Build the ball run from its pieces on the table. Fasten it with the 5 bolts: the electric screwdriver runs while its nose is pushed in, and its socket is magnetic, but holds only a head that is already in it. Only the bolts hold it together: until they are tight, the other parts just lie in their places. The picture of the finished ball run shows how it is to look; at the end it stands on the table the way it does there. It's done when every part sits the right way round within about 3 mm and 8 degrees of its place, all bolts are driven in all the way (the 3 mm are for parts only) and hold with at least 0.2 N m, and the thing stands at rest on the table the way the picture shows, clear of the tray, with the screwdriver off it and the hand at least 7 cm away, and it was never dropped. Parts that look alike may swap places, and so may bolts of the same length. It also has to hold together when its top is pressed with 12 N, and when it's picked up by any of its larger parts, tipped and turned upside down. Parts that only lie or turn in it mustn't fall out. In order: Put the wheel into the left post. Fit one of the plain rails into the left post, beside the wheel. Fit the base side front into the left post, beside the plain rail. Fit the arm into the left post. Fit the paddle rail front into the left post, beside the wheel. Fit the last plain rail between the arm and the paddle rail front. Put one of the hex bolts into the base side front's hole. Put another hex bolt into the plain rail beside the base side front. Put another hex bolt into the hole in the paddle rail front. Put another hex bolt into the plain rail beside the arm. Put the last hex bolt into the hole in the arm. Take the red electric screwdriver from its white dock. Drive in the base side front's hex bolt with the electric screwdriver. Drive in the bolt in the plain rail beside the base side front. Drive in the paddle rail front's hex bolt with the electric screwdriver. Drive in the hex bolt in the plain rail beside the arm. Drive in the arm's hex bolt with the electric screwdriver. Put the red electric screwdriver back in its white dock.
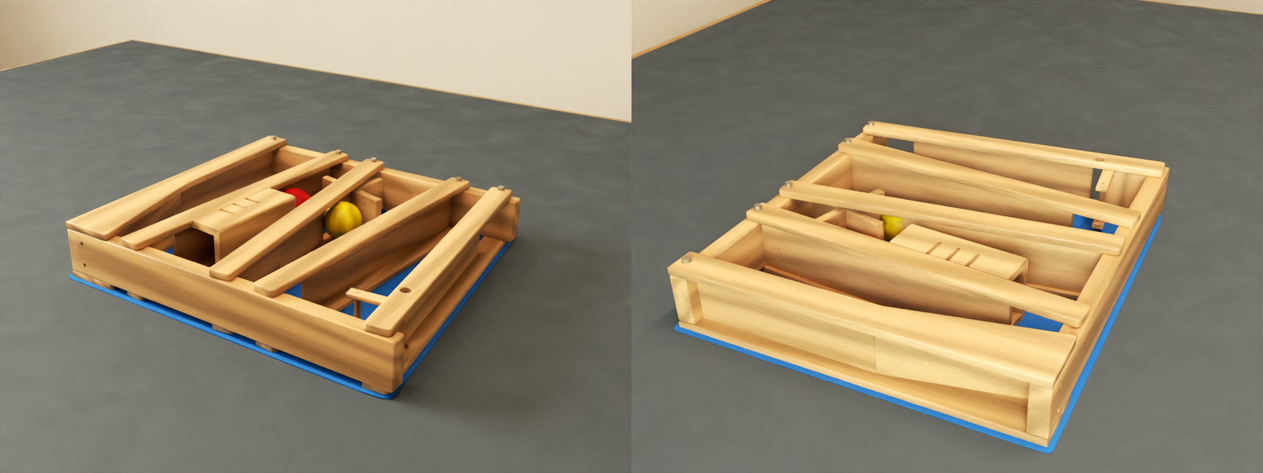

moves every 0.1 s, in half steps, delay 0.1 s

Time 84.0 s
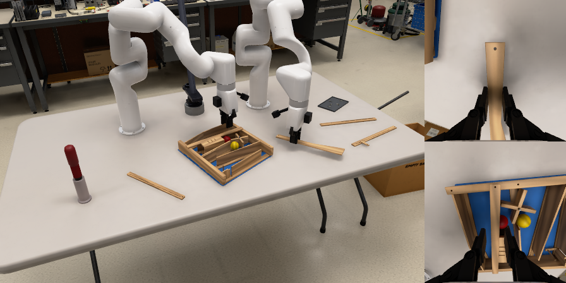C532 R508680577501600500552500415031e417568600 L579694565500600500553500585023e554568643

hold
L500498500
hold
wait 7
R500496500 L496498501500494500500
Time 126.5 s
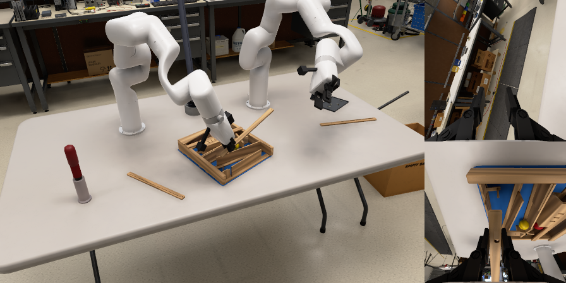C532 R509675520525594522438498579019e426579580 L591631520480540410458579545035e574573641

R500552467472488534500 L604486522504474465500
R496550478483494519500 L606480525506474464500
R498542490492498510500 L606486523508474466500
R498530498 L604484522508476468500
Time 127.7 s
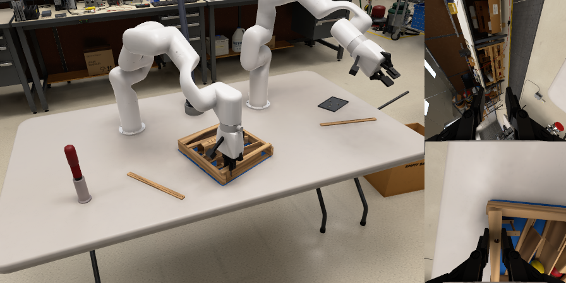C532 R509689512498600501432498574019e438587579 L653619540552546428493586550035e569567654

L569482552514484487500
L573486564518482487500
L573482574520480488500
L568476583520478488500
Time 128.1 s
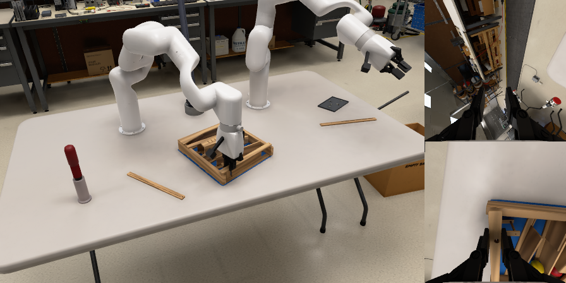C532 R509689513498600501432498574019e438587579 L666617551563548440494581558035e568567657

L554482584519480492500
L549486589519482494500
L551486598522482496500
L549490599522482498500
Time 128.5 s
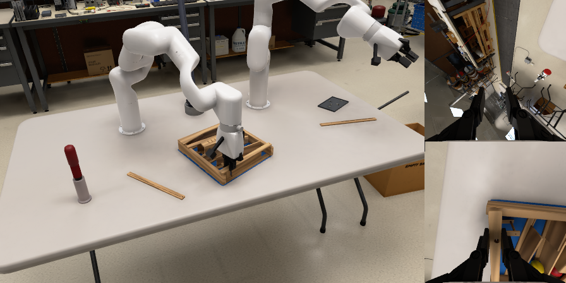C532 R509689512498600501432498574019e438587579 L679613568574551456490572568035e564565660

L546488595522482498500
L542492594522482500500
L534492597521482504500
L524494599522484508500
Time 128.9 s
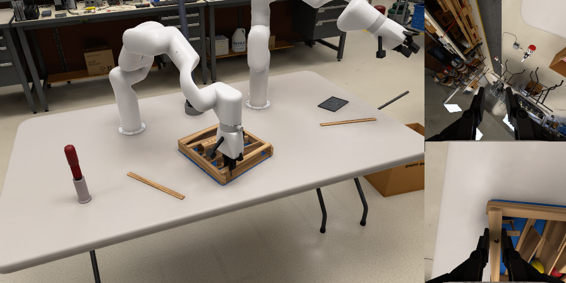C532 R509689512498600501432498574019e438587579 L689611589579556475482561577035e561565662

L517500603520486510500
L511510606521486512500
L506512609519486515500
L502508608519488517500
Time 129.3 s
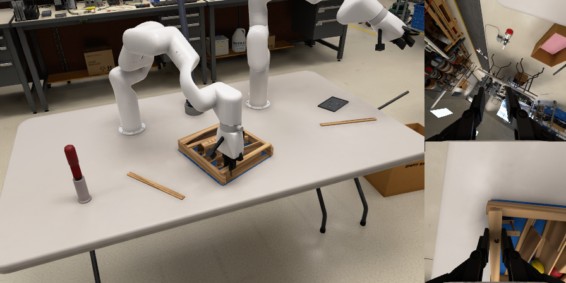C532 R509689512498600501432498574019e438587579 L693611611576564492469547583035e557564664

L498506608518490519500
L491510607516492521500
L479518597513494524500e484500501
L469526595511496528500
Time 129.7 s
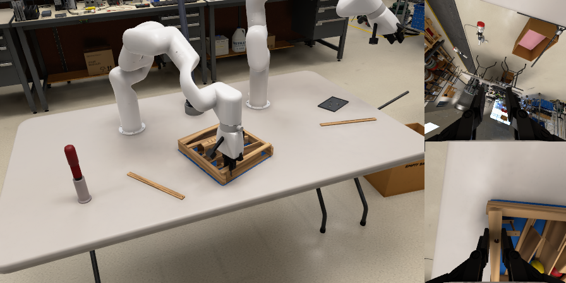C532 R509689512498600501432498574019e438587579 L692613633567574506458531585035e554564666

L459532595510498531500
L453530596508500533500
L450530591506502533500
L445536585505506536500
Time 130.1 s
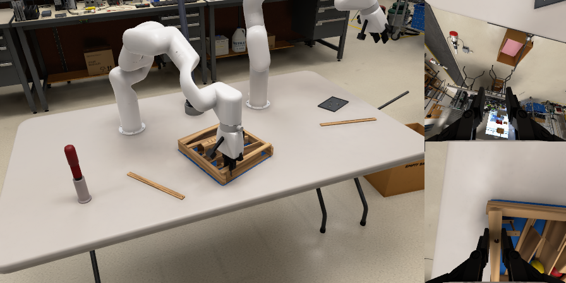C532 R509689512498600501432498574019e438587579 L685619653550585512452516586035e550564667

L439536576499508537500
L432540572493512540500
L425538559491516538500
L423534555489516539500
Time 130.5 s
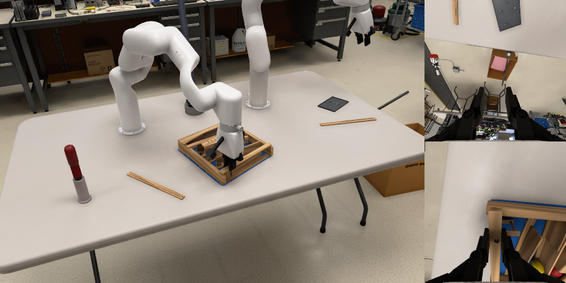C532 R509689512498600501432498574019e438587579 L672627669527596509456504589035e548564669

L433526543490514534500
L446524536493510530500
L465514521495508519500
L482506513
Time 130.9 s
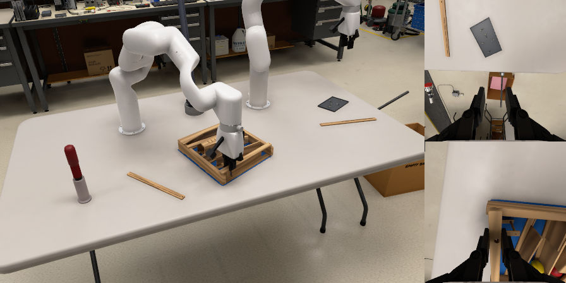C532 R509689512498600501432498574019e438587579 L657633679505600501465501594035e548564670

L493502505499500504500
L498500500500500502500
hold
hold
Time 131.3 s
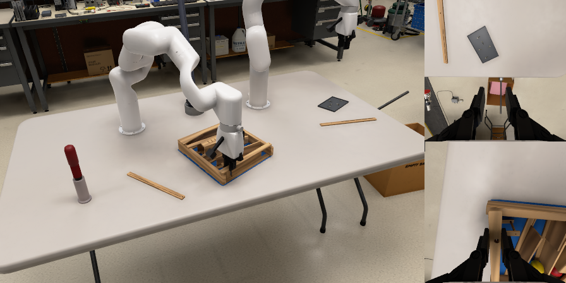C532 R509689513498600501432498574019e438587579 L655634681500600499466501594035e548564670

hold
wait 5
R502500502
R507502503504500501500
R509504502
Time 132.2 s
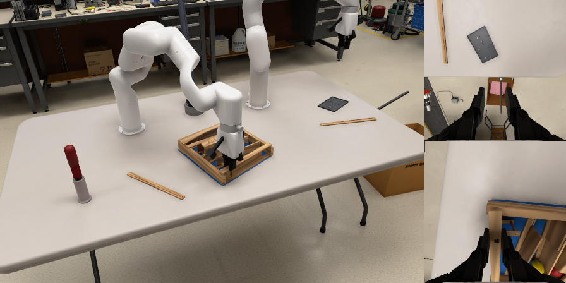C532 R509689513498600501432498574019e438587579 L655634681500600500466500594035e549564670

R504506501504500501500
R500506500
hold
R498504500502498498500
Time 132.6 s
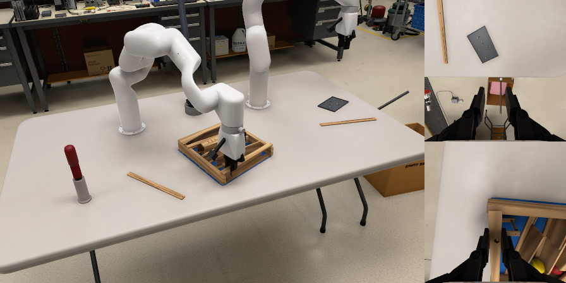C532 R510690513497600504432495573019e439589578 L655634680500600500466500594035e549564670

hold
R498504498
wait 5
R496504499
R494506499
R492506499
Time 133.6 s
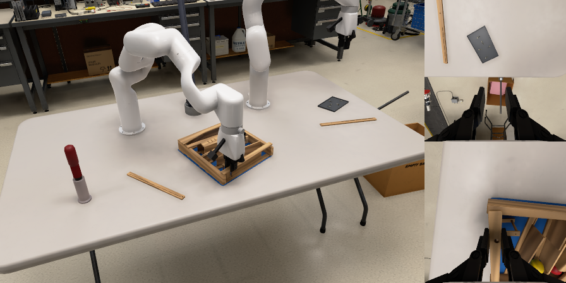C532 R510690513498600504432496573019e438589577 L655634681500600500466500594035e549564670

R492506501
R492506501502502502500
R494506503
R494508503
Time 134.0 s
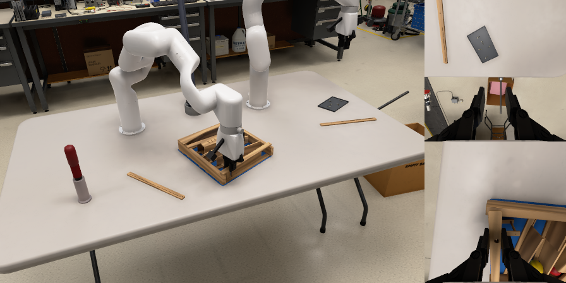C532 R509690513498600504432496573019e438588578 L655634681500600500466500594035e549564670

hold
R495508505
R493508505
hold
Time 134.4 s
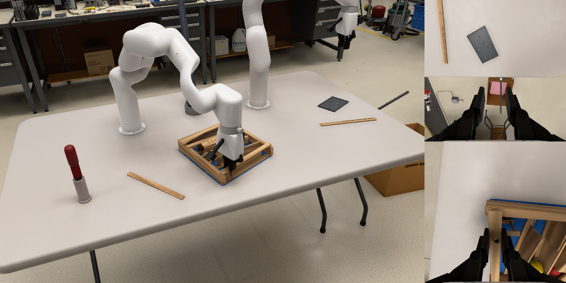C532 R509690513498600504432496573019e438588578 L655634681500600500466500594035e549564670

R493508507
R495510507500500502500
R497510507501500504500
R499510506
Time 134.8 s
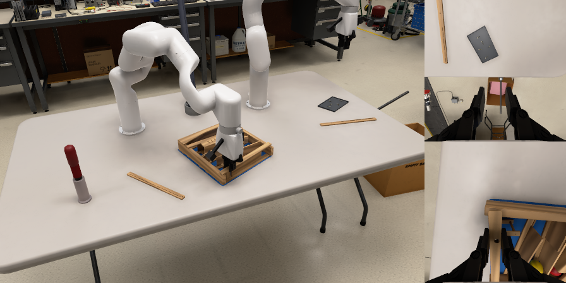C532 R509690513499600503432497573019e438588578 L655634681500600500466500594035e549564670

R501512506501500504500
R503512506498500502500
R505512505498500502500
R503508504496500501500
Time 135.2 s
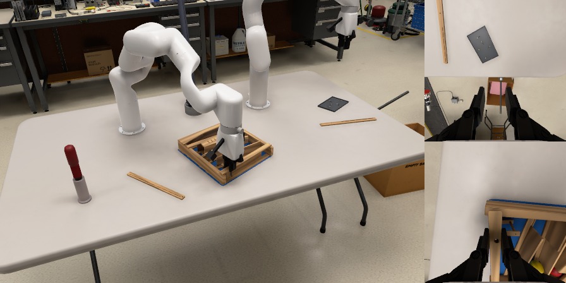C532 R509690513497600503432496573019e438588578 L655634680500600500466500594035e549564670

R505506503
R502506502496498499500
R502506500495498497500
R500504498
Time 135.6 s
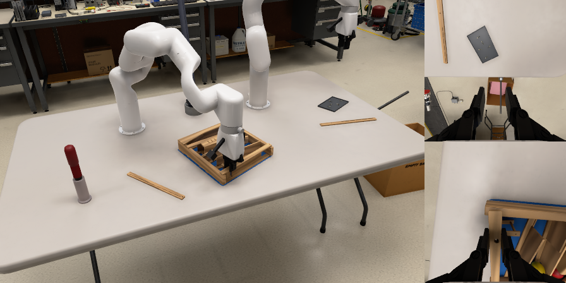C532 R509690513497600501432497573019e438588579 L655634680500600500466500594035e549564670

R497504496495500497500
hold
R497506494
R495506493
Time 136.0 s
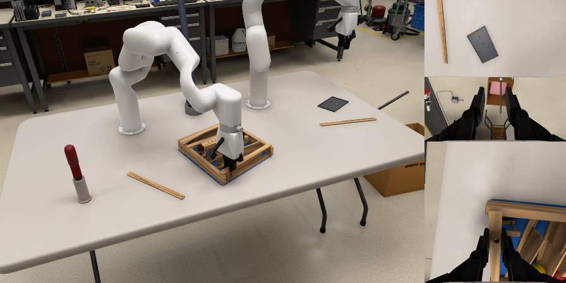C532 R509690513498600499432499573019e438587579 L655634681500600500466500594035e549564670

hold
R497504494
R500504498
R502504500
R502504502
R504504501
R505504503
R507504505
hold
R505504503
R500504502502500500500
hold
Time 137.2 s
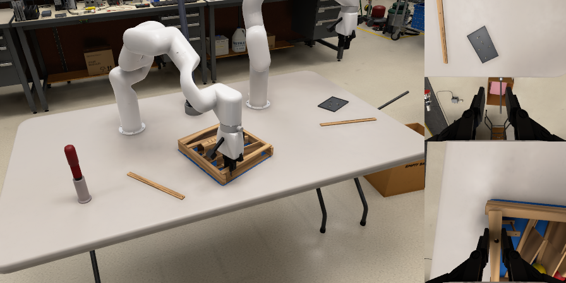C532 R509690513498600499432499573019e438587579 L655634680500600500466500594035e549564670

R498504500
hold
hold
R498506502
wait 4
R500506500
R502506500498500498500
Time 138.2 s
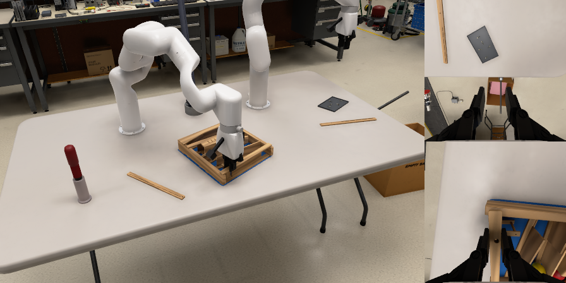C532 R509690513498600500432499573019e438587579 L655634680500600500466500594035e549564670

R502506498
R499506496
R497506494497500496500
hold
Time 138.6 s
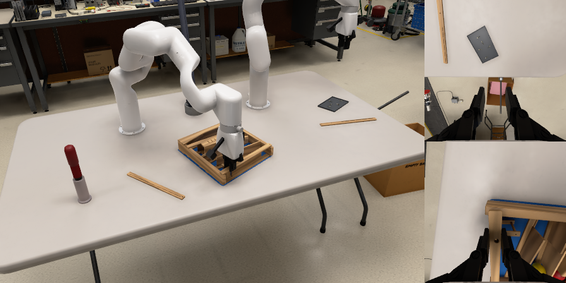C532 R509690513498600500432499573019e438587579 L655634680500600500466500594035e549564670

R495504493
hold
hold
R500504498
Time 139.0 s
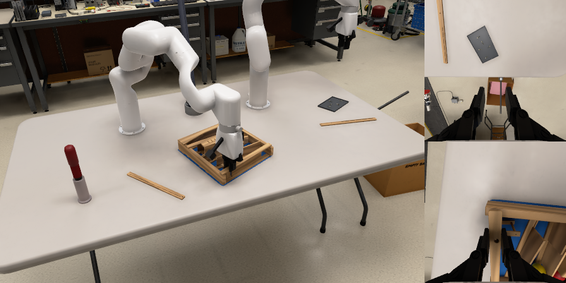C532 R509690513499600499432500573019e437586579 L655634680500600500466500594035e549564670

R502504500
R504504501
R507504503
R507504505
R509504504
R509504506
R507504505
R503504504502500500500
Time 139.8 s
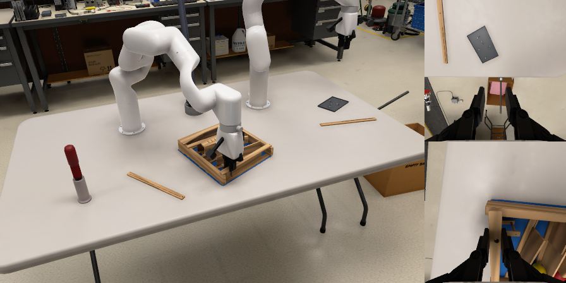C532 R509690513499600499432500573019e438587580 L655634681500600500466500594035e549564670

R500504502
R498502502502500500500
R498504502
hold
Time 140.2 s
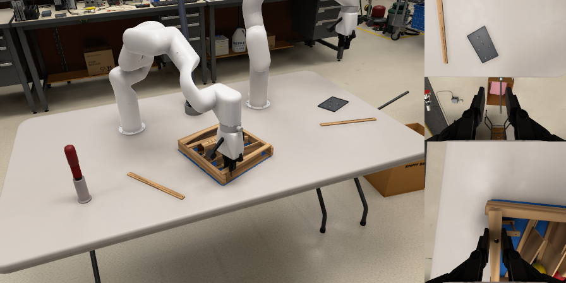C532 R509690513499600499432499573019e438587579 L655634681500600500466500594035e549564670

hold
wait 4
R498502502502500502500e509504506
hold
hold
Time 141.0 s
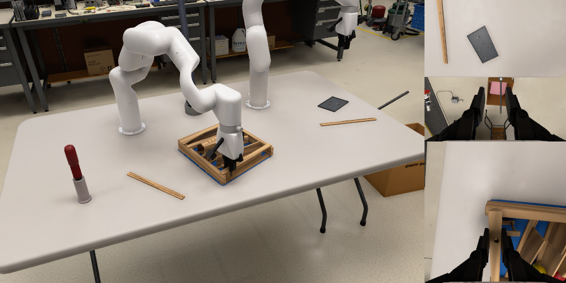C532 R509690513498600500432499573019e438587580 L655634681500600500466500594035e549564670

hold
R498502502500500500514
R498502502500500500512
hold
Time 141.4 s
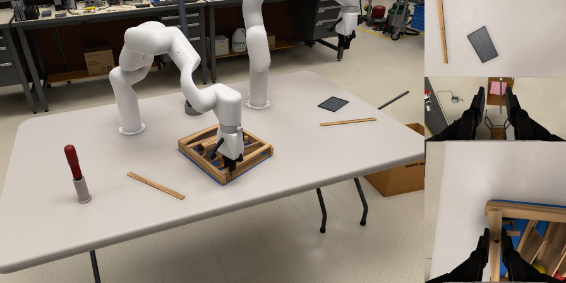C532 R509690513498600500432499573020e439587580 L655634681500600500466500594035e549564670

R500502500
hold
R502498500
R502494500
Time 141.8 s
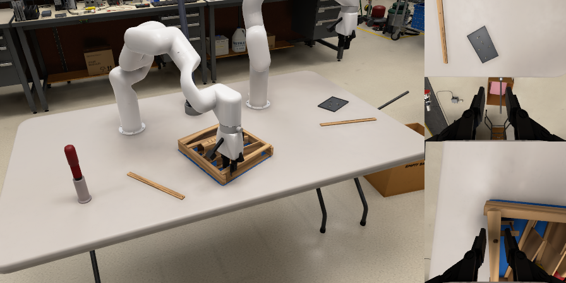C532 R509691513498600500432499573031e439587580 L655634680500600500466500594035e549564670

R502484498
R502472498
R502462498
R500460498
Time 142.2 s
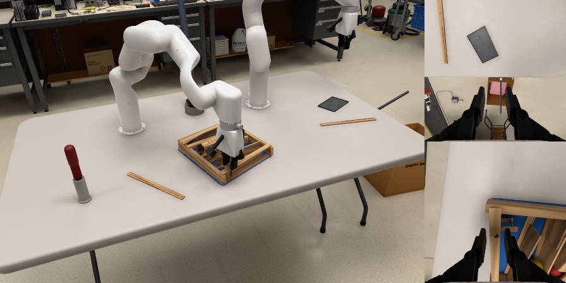C532 R509687513498600500432499573031e438586581 L655634681500600500466500594035e549564670

R500464500
R500470500
R500484500
hold
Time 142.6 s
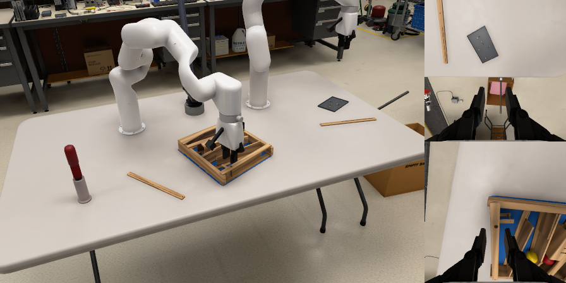C532 R509680513498600500432499573031e436584582 L655634680500600500466500594035e549564670

hold
hold
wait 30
L499504492
L497510482500502500500
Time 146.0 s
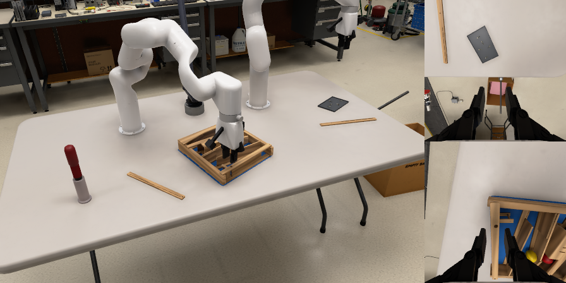C532 R509680513498600500432499573031e436584582 L655634680500600500466500594035e549564670

L496522466
L495530452500504500500
L490542435500506500500
L486550425500506500500e492500489
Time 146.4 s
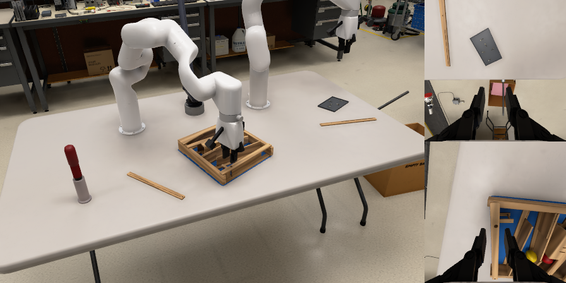C532 R509680513498600500432499573031e436584582 L654638674500600500468500595035e548564670

L484554415500506500500
L484554413500506500500
L485552417500506500500
L483558420500508500500
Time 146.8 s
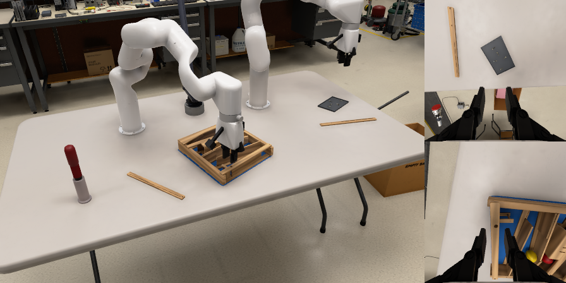C532 R509680513498600500432499573031e436584582 L651648657500600500472500596035e547564668

L481558418500508498500
L479554418500506498500
L479554418498506500500
L477556419498506500500
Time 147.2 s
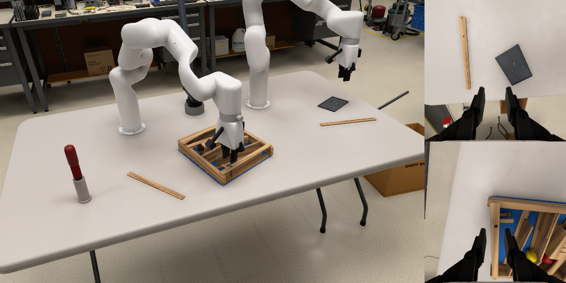C532 R509680513498600500432499573031e436584582 L647660640500600500477500597035e550564667

L473558422500506498500
L472556424500508498500
L471556432500506500500
L474558436500506500500
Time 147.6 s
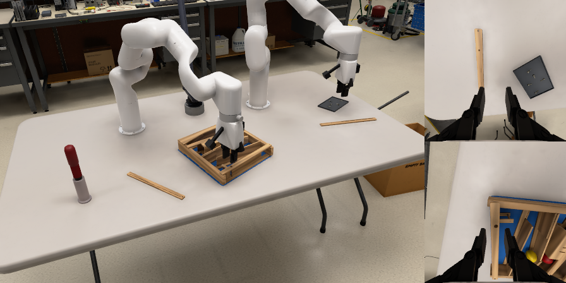C532 R509680513498600500432499573031e436584582 L642672624500600500481500598035e556564664

L481558451
L490554467498502498500
L494548481
L499538494
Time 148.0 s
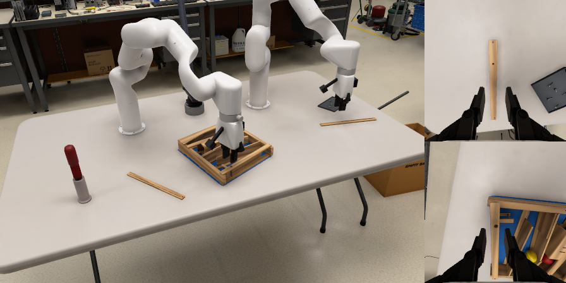C532 R509680513498600500432499573031e436584582 L638684613500600500484500599035e564565660

L502524500
L498516500
hold
L500502500
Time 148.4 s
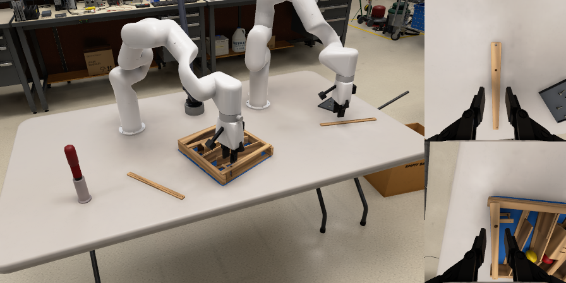C532 R509680513498600500432499573031e436584582 L638690612500600500484500599035e567566659

hold
hold
L500500500
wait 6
L504502501
L515510503
L525520505
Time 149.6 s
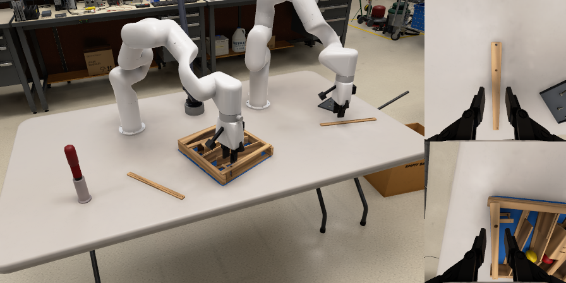C532 R509680513498600500432499573031e436584582 L638690612500600500485500599035e568566659

L536528508
L540532507
L540534507500500500500
L527532503
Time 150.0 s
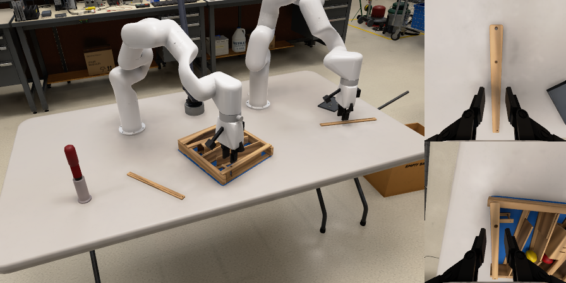C532 R509680513498600500432499573031e436584582 L645696613500600500484500599035e576569656

L514528499
L506520499500500500500
L500510500
L500504502
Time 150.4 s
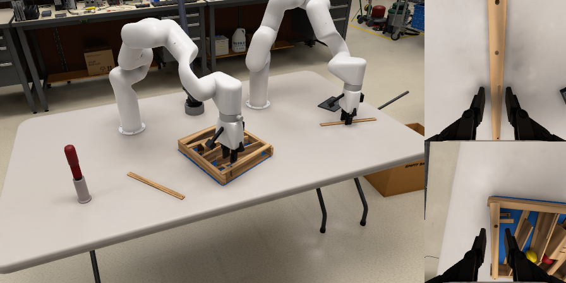C532 R509680513498600500432499573031e436584582 L648702614499600500485500599035e582572655

hold
L500502500
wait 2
L500502500500500500473
hold
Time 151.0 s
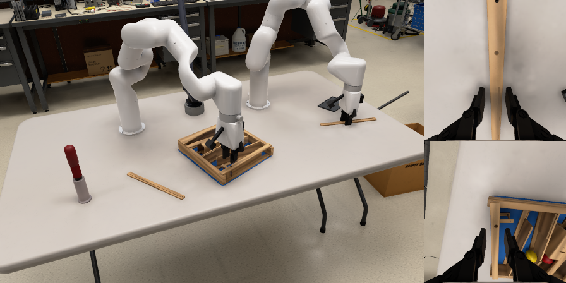C532 R509680513498600500432499573031e436584582 L649702614499600500484500599035e582572654

hold
hold
hold
hold
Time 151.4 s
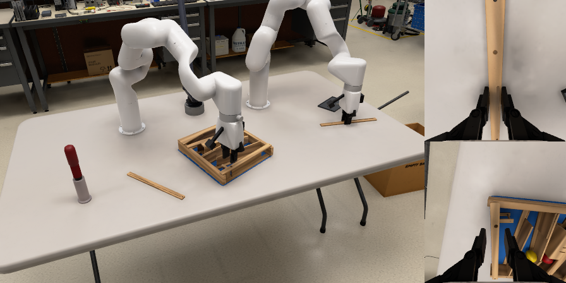C532 R509680513498600500432499573031e436584582 L649702614500600500484500599019e582572655

L498502498
L498494498
L498484498
L502468498
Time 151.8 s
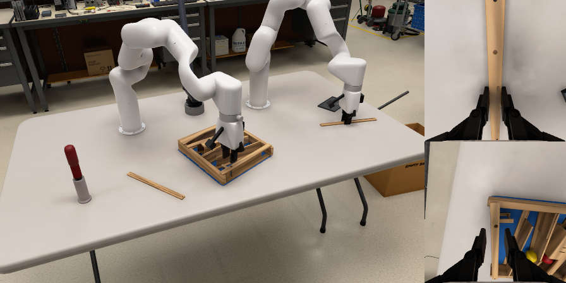C532 R509680513498600500432499573031e436584582 L648702614499600500484500599019e582572655

L502456498
L502458498
L500470500
L498486500
